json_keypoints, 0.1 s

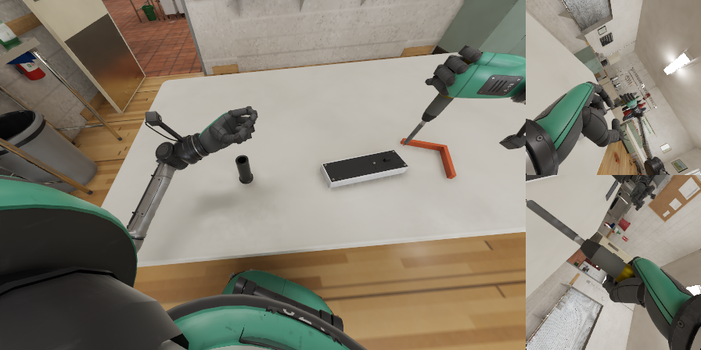R 670 -191 280, 92 39 -6, -40 92 -6, 0, tips 36 62 104, 20 36 71, 5 35 70, -9 30 65, -21 30 63. L 424 164 235, -9 -96 27, -100 8 -5, 15, tips 18 -26 107, 18 -68 108, 6 -44 74, -9 -41 66, -21 -39 59. Base. Head 20 46. Camera 146 27 486, 52 24 -82, 34 -94 -6
{"right": {"points": [559.6, -237.8, 287.2, 673.6, -199.7, 280.2, 665.6, -181.4, 278.9], "thumb": [35.5, 62.1, 103.9], "index": [19.8, 35.5, 71.0], "middle": [5.4, 34.6, 70.4], "ring": [-9.0, 30.5, 65.3], "little": [-21.5, 29.6, 63.0]}, "left": {"points": [434.5, 279.1, 203.3, 406.5, 165.3, 234.3, 441.5, 162.6, 236.1], "thumb": [17.6, -25.8, 106.6], "index": [17.5, -68.3, 107.8], "middle": [6.3, -43.5, 74.4], "ring": [-9.5, -40.6, 66.3], "little": [-21.4, -39.3, 59.4]}, "base": [0.0, 0.0, 0.000], "head": [0.348, 0.804]}

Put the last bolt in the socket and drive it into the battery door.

{"right": {"points": [570.9, -251.7, 261.0, 686.7, -219.6, 253.0, 679.6, -200.9, 251.5], "thumb": [33.9, 66.4, 101.4], "index": [21.4, 43.5, 56.0], "middle": [5.1, 44.7, 54.5], "ring": [-10.0, 42.6, 52.6], "little": [-22.1, 39.3, 47.6]}, "left": {"points": [435.1, 278.8, 203.3, 406.8, 165.0, 234.4, 441.7, 162.2, 236.3], "thumb": [17.6, -26.2, 106.5], "index": [17.6, -68.3, 107.7], "middle": [6.3, -43.5, 73.9], "ring": [-9.5, -40.6, 66.5], "little": [-21.1, -39.4, 59.0]}, "head": [0.348, 0.805]}
